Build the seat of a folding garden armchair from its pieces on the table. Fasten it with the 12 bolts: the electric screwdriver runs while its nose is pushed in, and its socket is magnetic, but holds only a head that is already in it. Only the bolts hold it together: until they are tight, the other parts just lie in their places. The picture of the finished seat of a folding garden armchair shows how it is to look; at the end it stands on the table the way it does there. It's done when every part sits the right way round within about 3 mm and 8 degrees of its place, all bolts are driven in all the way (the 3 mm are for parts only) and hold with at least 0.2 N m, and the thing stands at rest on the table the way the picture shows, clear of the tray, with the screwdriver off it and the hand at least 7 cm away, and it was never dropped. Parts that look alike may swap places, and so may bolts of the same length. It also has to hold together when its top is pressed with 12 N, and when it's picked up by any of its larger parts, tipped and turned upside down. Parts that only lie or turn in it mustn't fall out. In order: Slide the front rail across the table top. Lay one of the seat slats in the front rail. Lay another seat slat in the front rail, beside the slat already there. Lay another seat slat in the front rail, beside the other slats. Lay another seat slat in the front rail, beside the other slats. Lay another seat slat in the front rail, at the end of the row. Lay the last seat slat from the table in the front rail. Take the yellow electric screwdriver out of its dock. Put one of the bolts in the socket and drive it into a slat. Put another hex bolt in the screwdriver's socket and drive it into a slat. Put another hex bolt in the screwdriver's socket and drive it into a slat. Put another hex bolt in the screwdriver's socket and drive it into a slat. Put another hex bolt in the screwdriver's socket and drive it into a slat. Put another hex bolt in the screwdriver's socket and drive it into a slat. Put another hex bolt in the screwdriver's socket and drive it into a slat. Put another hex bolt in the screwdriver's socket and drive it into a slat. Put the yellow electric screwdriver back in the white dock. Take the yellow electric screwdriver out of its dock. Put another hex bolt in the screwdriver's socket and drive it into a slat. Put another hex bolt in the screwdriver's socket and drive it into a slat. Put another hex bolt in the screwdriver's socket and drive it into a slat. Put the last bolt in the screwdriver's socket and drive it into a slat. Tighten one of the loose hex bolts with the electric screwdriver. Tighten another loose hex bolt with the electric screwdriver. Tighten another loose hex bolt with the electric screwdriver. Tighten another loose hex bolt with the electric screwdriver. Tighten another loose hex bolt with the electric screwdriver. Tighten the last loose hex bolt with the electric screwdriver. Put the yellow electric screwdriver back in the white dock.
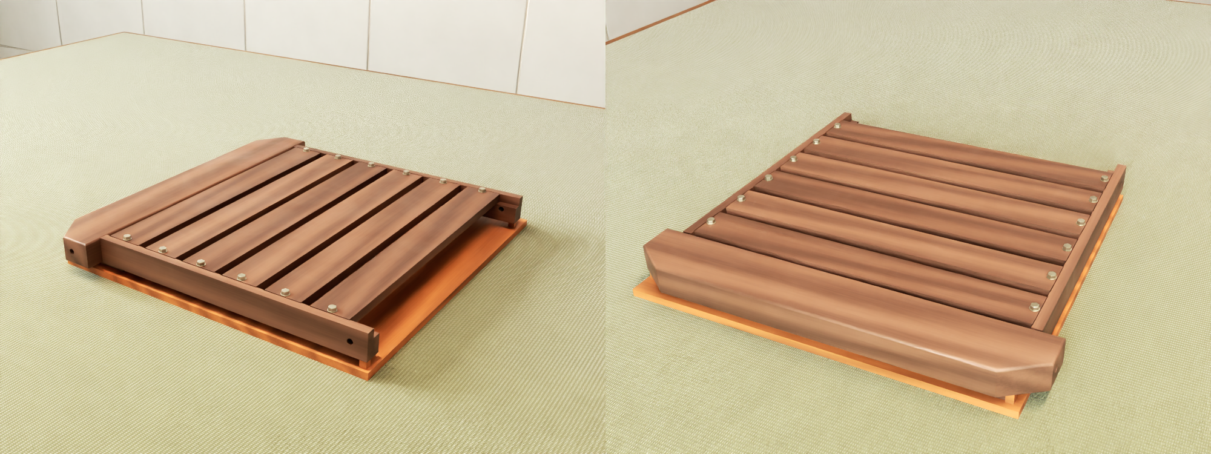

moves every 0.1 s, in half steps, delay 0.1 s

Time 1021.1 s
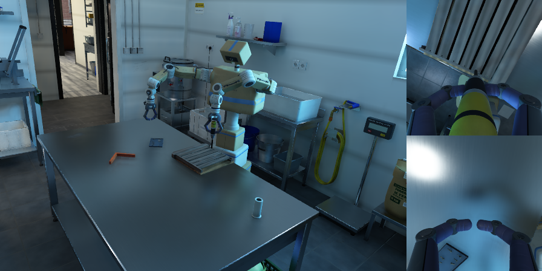C522 R409699819500600500574500567007t500488630i500512631e441605857 L531684731500600490407503537024t500522629i500481629e581588744

hold
hold
hold
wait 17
L504498502498496501500
L504496502498490501500
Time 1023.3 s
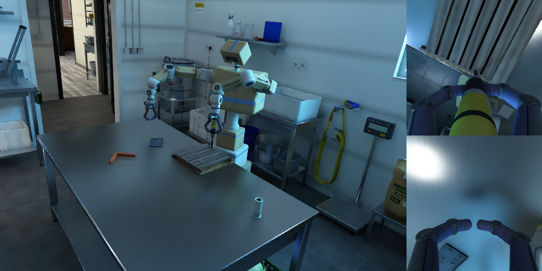C522 R409699819500600500574500567007t500488630i500512631e441605857 L531684731500600490407503537024t500522629i500481629e581588744

L506496501498490501500
L506496501498492501500
L504494502498498501500
L504494502500502500500
L504492502500498500500
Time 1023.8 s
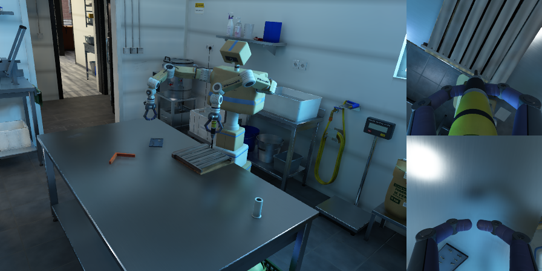C522 R409699819500600500574500567007t500488630i500512631e441605857 L531684731500599489405503532024t500522630i500481630e581588744

L504490502498492501500
L504488502498498501500
L504488502500506500500
L504490502
L505490504500498500500
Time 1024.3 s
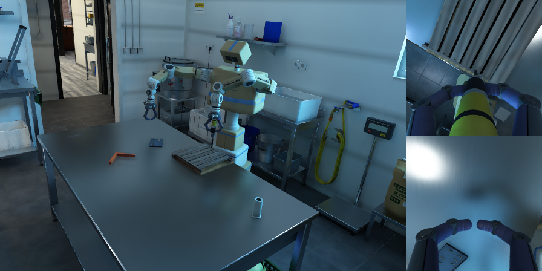C522 R409699819500600500574500567007t500488630i500512631e441605857 L531682731499599489405503532024t500522630i500481630e582587744

L506488506
L507488507
L504490507
hold
hold
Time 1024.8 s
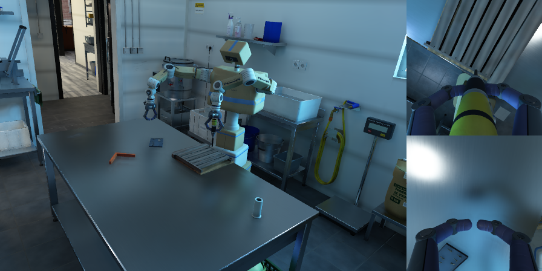C522 R409699819500600500574500567007t500488630i500512631e441605857 L532681732500599489405503530024t500522630i500481630e582586744

hold
hold
hold
hold
hold
hold
hold
hold
hold
hold
hold
hold
hold
hold
hold
hold
hold
hold
hold
hold
Lt500480488
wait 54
L504492502
L504478502
L504464502
L504454500
L504452500
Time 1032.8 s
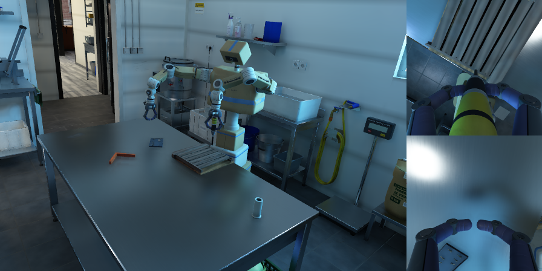C522 R409699819500600500574500567007t500488630i500512631e441605857 L531677733500599489405503530024t500522630i500481630e583584745

L504460500
L504470502
L506484501
hold
hold
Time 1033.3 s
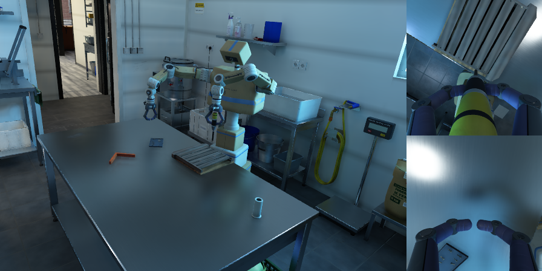C522 R409699819500600500574500567007t500488630i500512631e441605857 L532669732500599489405503530024t500522630i500481630e584579746

L503496501
hold
hold
B500500505
B502502518
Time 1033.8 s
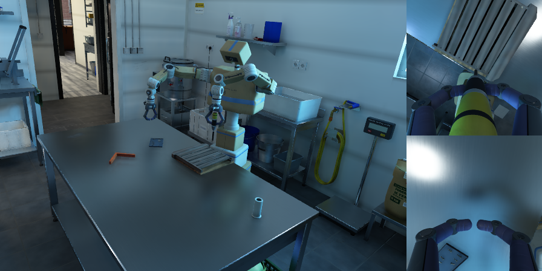C522 R409699819500600500574500567007t500488630i500512631e441605857 L532669732500599489405503530024t500522630i500481630e584579746

B503504535
B505505550
B506506561
B506507569
B506508570
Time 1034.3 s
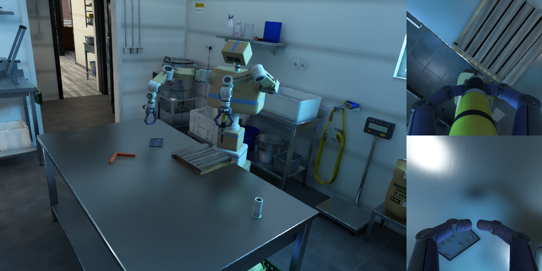C522 R415699789500600500562500578007t500488630i500512631e440605836 L550669723502599489401503515024t500522630i500481630e597579746

B506507564
B505506554
B503504539
B502502522
hold
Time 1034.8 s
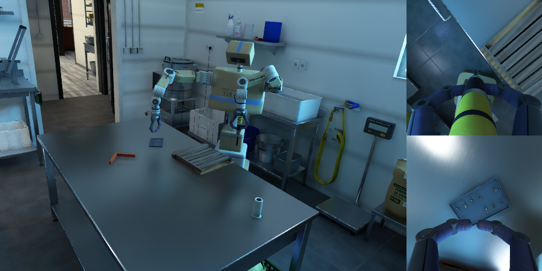C522 R428699757500600500547500588007t500488630i500512631e444605804 L572669717503599490400503496024t500522630i500481630e617579749

hold
hold
Li500529480
hold
hold
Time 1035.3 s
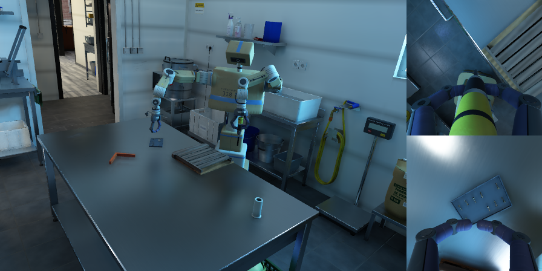C522 R429699755500600500546500589007t500488630i500512631e445605802 L574669717504599489400503495024t500522630i500481630e618579749

hold
hold
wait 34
R502500503 L500496504501498502500
R499520506500504500500 L489496509503490508500
R495542508500506500500e504538491 L475494513502480515500
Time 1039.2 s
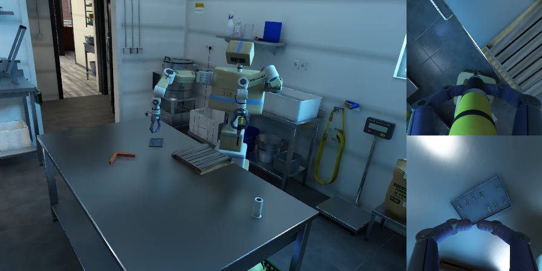C522 R429700756500600500546500589007t500488630i500512631e445605803 L573669718503599490400502494024t500522630i500481630e618579749

R494554509498506501500 L466494517505472518500e506514491
R493558512498506501500e507544488 L461496520506468520500
R497550507498504501500 L458494520507468522500
R498550508 L460502523510468522500
R502538503 L460498523512468523500
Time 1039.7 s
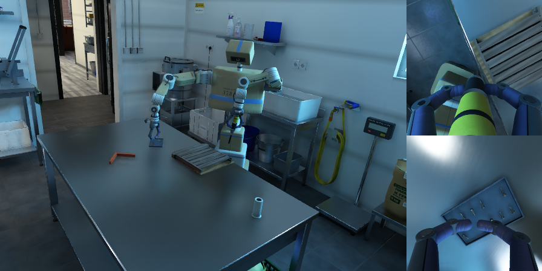C522 R427715757500600500550500587007t500488630i500512631e446614801 L562669722488599494406487468024t500522630i500481630e620581746

R504530502 L458496524512468523500
R504516502 L457496522513468520500
R502504503 L456494523513468520500
L456494523516468521500
R502494503500502500500 L457496522516470521500
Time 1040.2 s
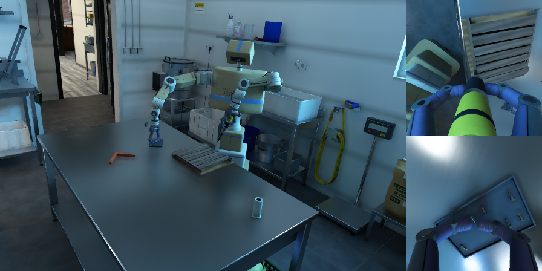C522 R427721757500600500550500587007t500488630i500512631e447619799 L550669728471596499423476441024t500522630i500481630e623588743

L457498522517470520500
L457498522517470520500
L457496522519470519500
L456494521520470520500
L456494521522472519500
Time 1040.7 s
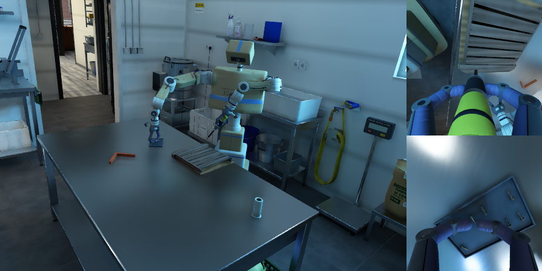C522 R427720757500600500551500586007t500488630i500512631e447619799 L538669733454589504447477418024t500522630i500481630e623596741

L459494521523472518500
L460494523522474517500
L459494521523474518500
L458494520523474518500
L461496517524476515500
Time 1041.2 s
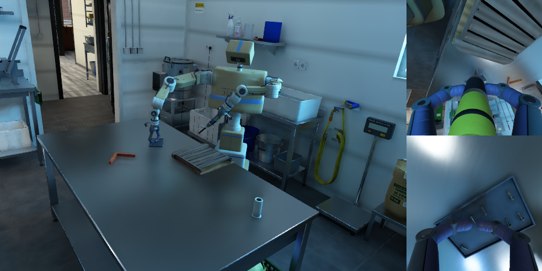C522 R427720757500600500551500586007t500488630i500512631e447619799 L525669738439579509473489404024t500522630i500481630e622605740

L467496519520482513500
L476496515516486511500
L489496509509492506500
hold
hold
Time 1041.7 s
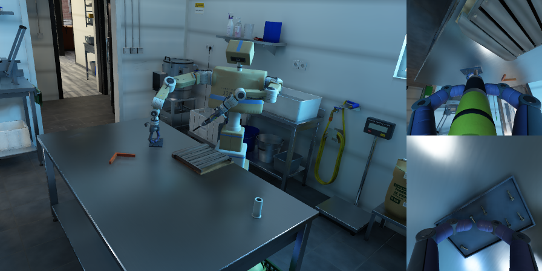C522 R427720757500600500551500586007t500488630i500512631e447619799 L518669741432572511486502401024t500522630i500481630e621612740

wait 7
R504498502
R504502502
R502504503
R502502503
R504500502
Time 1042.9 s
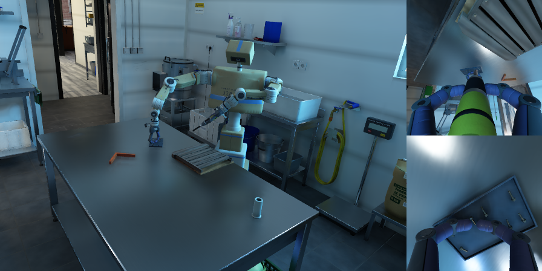C522 R426722757500600500551500586007t500488630i500512631e448620799 L518669741432572511486501401024t500522630i500481630e621612740

hold
Rt500504500i500495500
L502496503
hold
Rt500503501i500496501
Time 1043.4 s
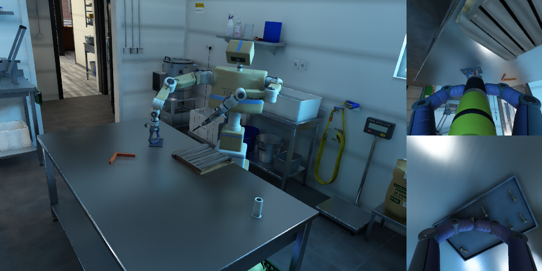C522 R427722757500600500551500586000t500492629i500508630e448620799 L518669741432572511486501401024t500522630i500481630e621612740

R503498505t500503501 L504496502
Rt500499500i500499500
Rt500501498i500496497
hold
Rt500503498i500495497
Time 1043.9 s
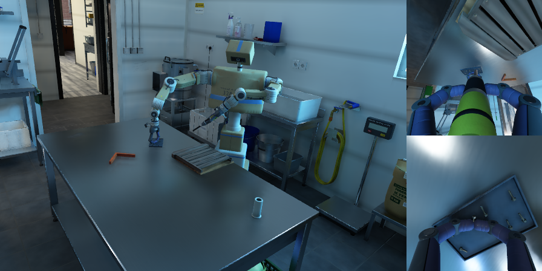C522 R427722757500600500551500586000t500492629i500506630e448620799 L518669742432572511486501401024t500522630i500481630e621612740

Rt500503499i500496498e507516496
R502496503
R502492503
R502486503
R504478502i500495498
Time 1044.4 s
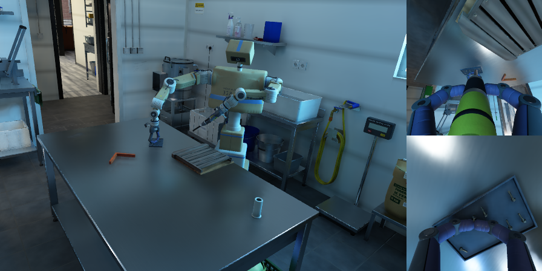C522 R426721757500600500551500586000t500492629i500506630e448621799 L518669742432572511486501401024t500522630i500481630e621612740

R504474502
R502476503
R502482503
R504488502
hold
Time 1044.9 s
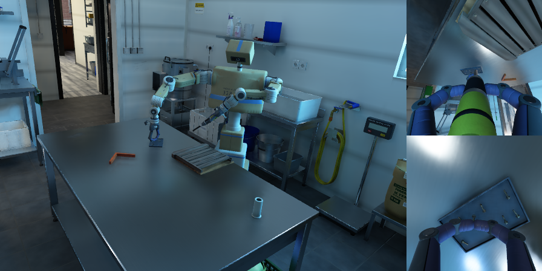C522 R426717757500600500551500586000t500492630i500506631e446618801 L518669742432572511486501401024t500522630i500481630e621612740

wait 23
Ri500495497
hold
hold
hold
hold
hold
hold
hold
hold
hold
hold
hold
hold
hold
hold
hold
hold
R508488502499510498500
R514478500500526496500
R521468499501540490500
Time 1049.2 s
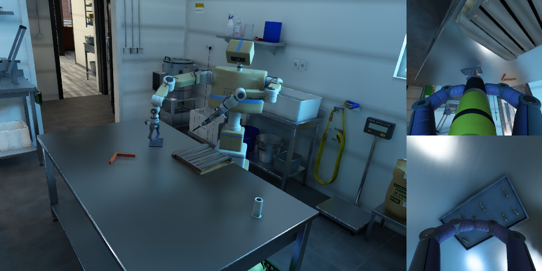C522 R427716757501600499555500583000t500492630i500506631e446618801 L518669741432572511486501401024t500522630i500481630e621612740

R526464500501548487500
R529464498503552486500
R531466497505554485500
R534468497505552485500
R535472499506552484500
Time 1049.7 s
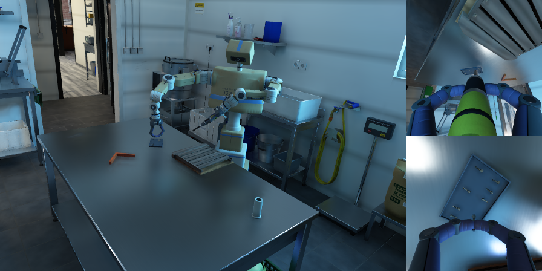C522 R434708756512599499585490551000t500492630i500506631e445616802 L518669742432572511486501401024t500522630i500481630e621612740

R537476498508552486500
R537482495509550485500e507498488
R540486496509550485500
R542486495511552484500e505496490
R543490496514552484500
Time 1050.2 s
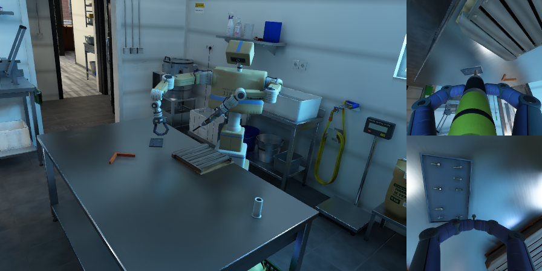C522 R443703754524597497597476506000t500492630i500506631e445615803 L518669741432572511486501401024t500522630i500481630e621613740

R544494495514550484500
R544496495515550486500
R544492495515548486500e505502492
R544492495516548485500
R544492495518548484500
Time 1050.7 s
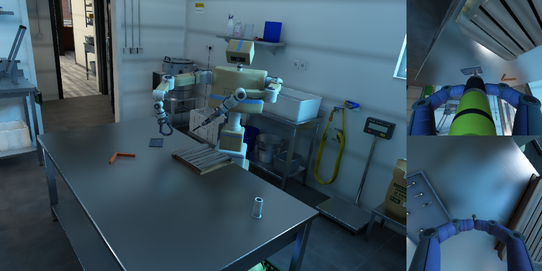C522 R454702751536593496585466460000t500492630i500506631e445616802 L518668741432572511486501401024t500522630i500481630e621612740

R544494495520548483500
R544492495520548483500e503508493
R546492494521546484500
R547492496523546483500
R544492495523546483500
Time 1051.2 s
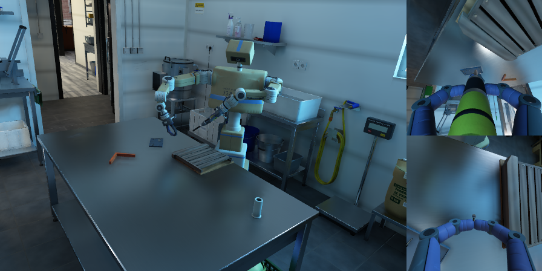C522 R464701749546589495558466426000t500492630i500506631e445618802 L518669742432572511486501401024t500522630i500481630e621612740

R543492496524544482500
R543492496527544483500e506510491
R544490495527544483500
R544490495527544483500 L497500502504496500500
R543492494530542483500 L489504502511492498500
